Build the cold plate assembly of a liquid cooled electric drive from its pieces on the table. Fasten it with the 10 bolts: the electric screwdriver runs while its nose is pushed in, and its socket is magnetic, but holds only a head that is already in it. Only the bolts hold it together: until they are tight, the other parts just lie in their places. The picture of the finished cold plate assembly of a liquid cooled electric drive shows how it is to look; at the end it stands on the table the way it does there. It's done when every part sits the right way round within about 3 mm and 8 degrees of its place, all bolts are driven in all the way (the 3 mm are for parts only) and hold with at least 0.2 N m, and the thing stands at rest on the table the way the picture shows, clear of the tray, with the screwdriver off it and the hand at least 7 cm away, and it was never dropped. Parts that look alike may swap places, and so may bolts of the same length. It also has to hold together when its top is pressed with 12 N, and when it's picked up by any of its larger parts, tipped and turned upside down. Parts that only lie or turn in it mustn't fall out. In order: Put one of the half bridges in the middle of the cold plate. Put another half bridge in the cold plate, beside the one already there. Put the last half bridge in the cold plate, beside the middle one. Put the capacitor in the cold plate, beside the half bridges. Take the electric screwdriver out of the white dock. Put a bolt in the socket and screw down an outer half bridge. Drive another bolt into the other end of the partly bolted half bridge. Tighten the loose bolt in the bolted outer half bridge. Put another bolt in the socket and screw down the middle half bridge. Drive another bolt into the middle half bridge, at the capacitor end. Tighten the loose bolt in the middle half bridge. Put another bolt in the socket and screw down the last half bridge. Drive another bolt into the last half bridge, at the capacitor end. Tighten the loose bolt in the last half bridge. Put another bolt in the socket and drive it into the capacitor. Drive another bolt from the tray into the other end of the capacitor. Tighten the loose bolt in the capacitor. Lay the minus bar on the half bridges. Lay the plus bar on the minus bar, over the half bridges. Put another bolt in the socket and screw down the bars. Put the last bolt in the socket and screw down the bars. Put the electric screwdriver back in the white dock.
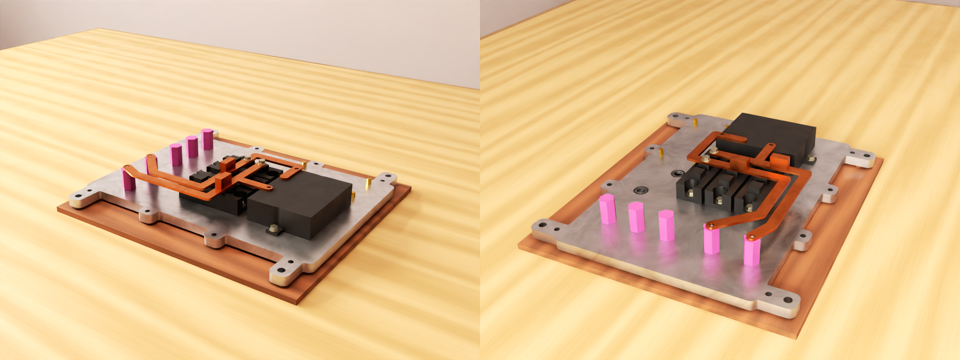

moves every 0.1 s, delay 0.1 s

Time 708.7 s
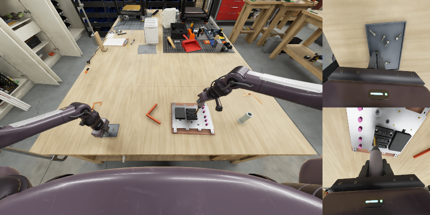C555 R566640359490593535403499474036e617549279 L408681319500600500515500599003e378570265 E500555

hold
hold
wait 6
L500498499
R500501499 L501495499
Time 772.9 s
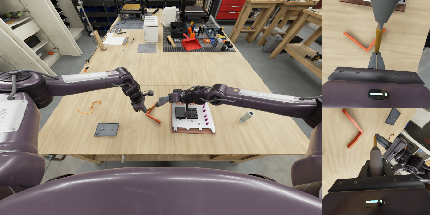C555 R502623349421553532439439450036e613559283 L475651346523597500500500400003e407555301 E500555

R498499499500500501500 L500496499
L501496500
L503496500
L504496500
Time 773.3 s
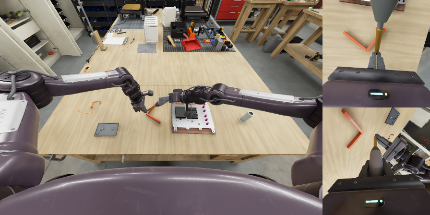C555 R502623349421553532439438450036e613559283 L475651346523597500500500400003e407554301 E500555

L505495500
L506494499
L505494499
hold
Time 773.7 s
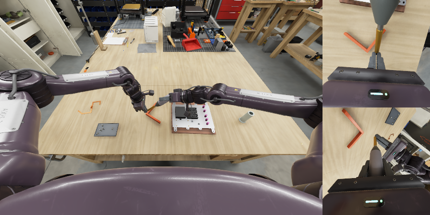C555 R502623349421553532439439450036e613559283 L476650346522597500500500400003e408554301 E500555

hold
hold
L502498499
L501499499
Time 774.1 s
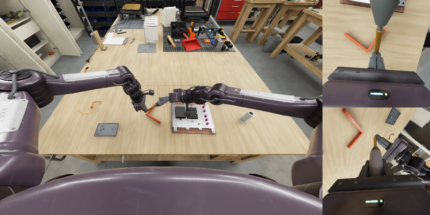C555 R502623349421553532439439450035e613559283 L476650346523597499500500400001e408554301 E500555

L499500499
R497499497 L498500499
hold
hold
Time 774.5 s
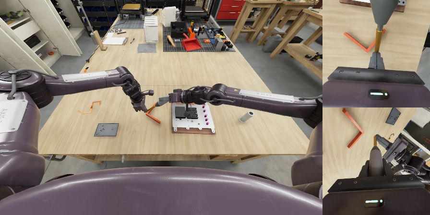C555 R502623349421553532438439450036e613559283 L476651346523597500499500400001e407554301 E500555

hold
hold
hold
hold
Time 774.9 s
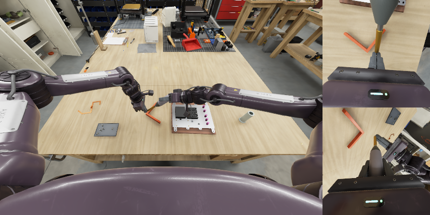C555 R502623349422553532438439450036e613559283 L476651346523597500499500400001e407554301 E500555

hold
hold
hold
hold
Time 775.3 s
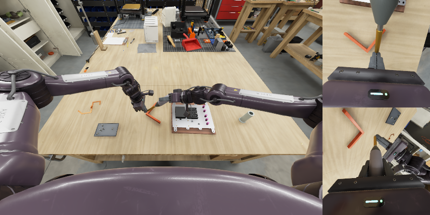C555 R502623349422553533438439450036e613559283 L476651346523597500500500400001e407554301 E500555

hold
hold
hold
hold
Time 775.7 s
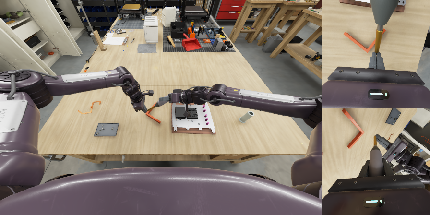C555 R502623349422553532438439450036e613559283 L476651346523597500499500400001e407554301 E500555

hold
hold
hold
L500500499500499500514
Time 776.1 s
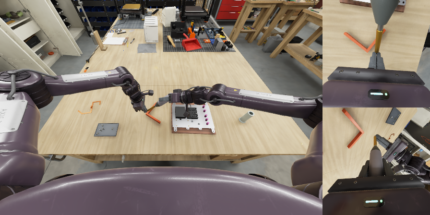C555 R502623349422553533438439450036e613559283 L476651346523597500499500400001e407554301 E500555

hold
hold
hold
hold
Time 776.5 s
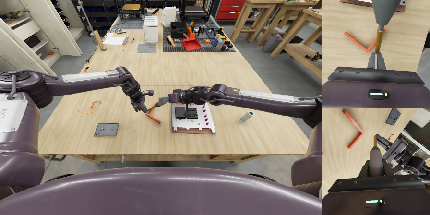C555 R501623349421553532439439450036e613559283 L476651347523597500500500400015e407555301 E500555

hold
hold
hold
hold
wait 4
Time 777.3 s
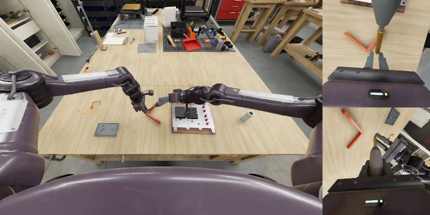C555 R501623349421553532439439450036e613559283 L476651346523597500500500400015e407555301 E500555

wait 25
R500498499 L500498499
R502497499 L499496498500500500494
R505496499 L496491498500499500500
R510495501499501498500 L492487497499496500500
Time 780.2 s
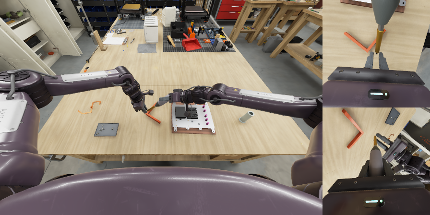C555 R502623349421553532439439450036e614559283 L475649346523597500501500400015e406554300 E500555

R522495505498504493500 L484488494497488501504
R534495508498506488500 L477492492495479502500
R545496512497507484500e505480495 L469500490494470503500
R552497515496508482500 L463507488493464503500
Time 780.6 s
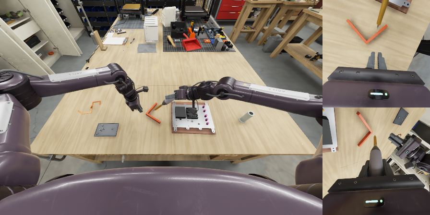C555 R517622353434566535426449457036e617554280 L465647344521598500532493405008e399554296 E500555

R555498515496509481500 L460512487492460503500
R557500514496510479500e498483502 L458514487492457504500
R559497515496511478500 L460512488493458504500
R561496514496511479500 L460511488494459504500
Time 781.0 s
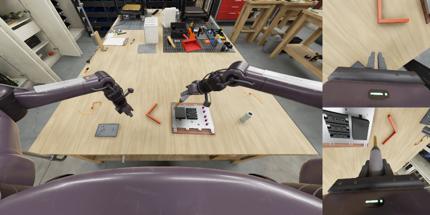C555 R542623360464585538408473473036e617547279 L447654339515599500582487445009e390558287 E500555

R558499513497510480500e490486509 L460511488494459504500
R550503512497509482500 L461511488495460504500e486507483
R536507509498506487500 L460512487496460504500
R521511505499504492500 L460511488497459504500
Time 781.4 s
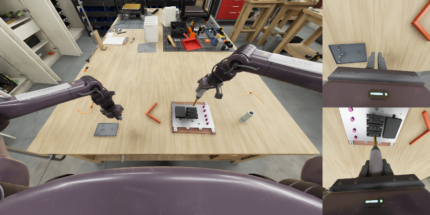C555 R564622366491593537401496485036e614540282 L429657334509600500599491505009e383558278 E500555

R510514501 L458514485497457504500
R503510500 L458513486497456504500
R500505499 L460512487498458503500
R500502498 L465511489499463503500
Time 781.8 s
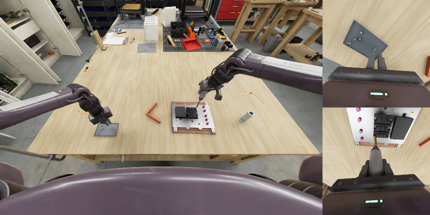C555 R566628366495593536401499487036e613542284 L411663328504600500575497566009e377560269 E500555

L472512492499470503500e498501495
L480513494500479503500
L489512497500488502500
L496511498500495501500
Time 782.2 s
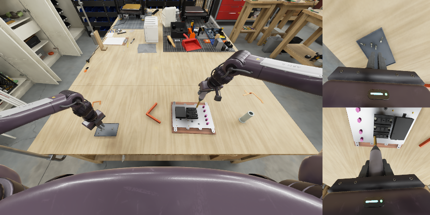C555 R566628366495593536401499487036e613542284 L401669326500600500549500587009e377562267 E500555

L500507500
L500503499
R500498498500500499500 L501500499
hold
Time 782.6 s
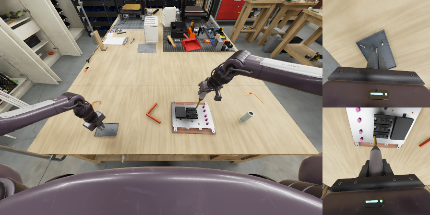C555 R566628366495593536401500487036e613542284 L401671326500600500548500588009e377563267 E500555

R500498499
hold
hold
hold
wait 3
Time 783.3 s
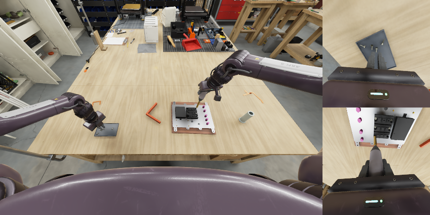C555 R566628366495593536401500487036e613542284 L401671326500600500548500588009e377563268 E500555

hold
hold
hold
hold
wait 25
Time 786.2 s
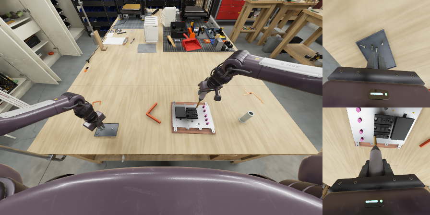C555 R566628366495593536401500487036e613542284 L401671326500600500548500588009e377563268 E500555

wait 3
R501500499 L501501499
R500504499 L502503498
R500508499 L503506497500499500500
R501509500 L504508497
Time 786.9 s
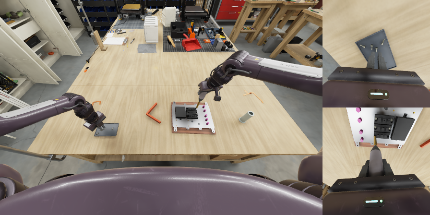C555 R566630367495593536401500487036e613543285 L402673326500600500548500588009e377563268 E500555

R501508500 L503508497
R501504499 L502506498
R500502498 L501505499
L500504499
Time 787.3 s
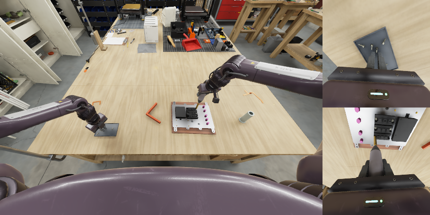C555 R566634367495593536401500487036e612544285 L403676325500600500547500588009e378565269 E500555

R500500498 L500503499
R501500499 L500502499
R501500499 L500500499
R500499500 L498499500
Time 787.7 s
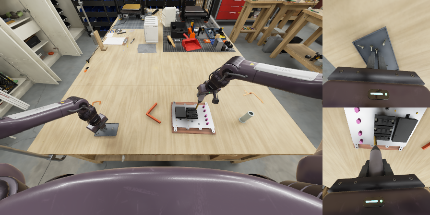C555 R566635367495593536401500487036e612545285 L403678325500600500547500588009e378565269 E500555

R499498500501500500500 L497499501
R498498499 L497499501
R499498498 L498500500
R500498497 L498500500500500500492
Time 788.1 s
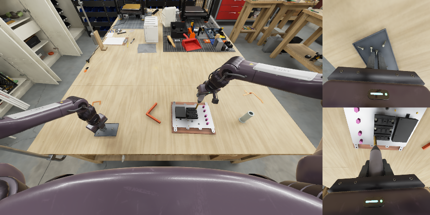C555 R566635367496593536401500487036e612545286 L402678326500600500547500588008e379565269 E500555

R501498496
R502498497 L499500499
R502498499
R501498500
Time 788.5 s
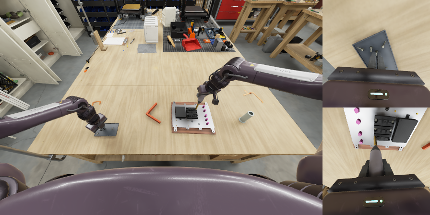C555 R566635366495593537401500487036e613545285 L401678326500600500547500588003e378565269 E500555

R501498501
R500498501
R499498501
R498499500
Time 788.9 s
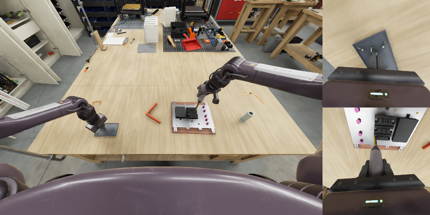C555 R566635367495593536401500487036e612545286 L401678326500600500547500588003e378565269 E500555

R499499498
R500500497
R501501498
R501502499
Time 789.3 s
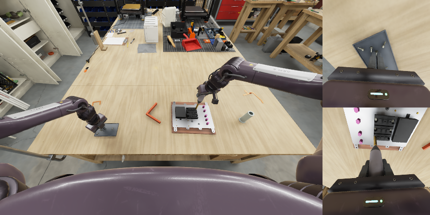C555 R566636367495593536401500487036e612546285 L401678326500600500547500588003e378565269 E500555

R501502499
R501501499
R500501499
hold
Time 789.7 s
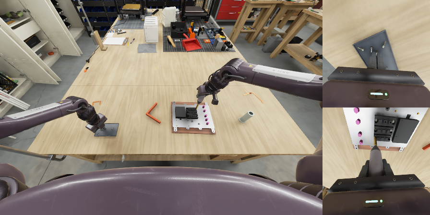C555 R566637367495593536401500487036e612546286 L401678326500600500547500588003e379565270 E500555

hold
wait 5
L500498499
L500495499
R500501499 L501488500
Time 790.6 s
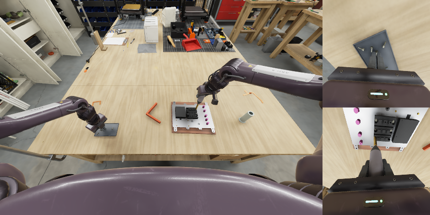C555 R566637367495593536401500487036e612546286 L401677326500600499547501588003e378565269 E500555

R500502499 L504482501500503499500
L510479502501510497500
R501502499 L517480505501518496500
R500503499 L526485508501528494500
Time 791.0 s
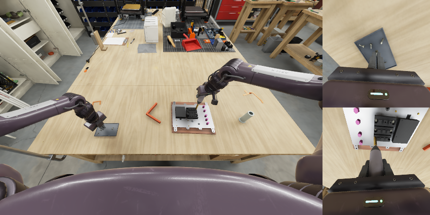C555 R566637367496593536401500487036e612546286 L404670327503600500556498583003e377562268 E500555

R500504499 L533490510502536492500
L537493511504540491500e507497515
R501504499e498500502 L539493510506542491500
L538493510508541491500
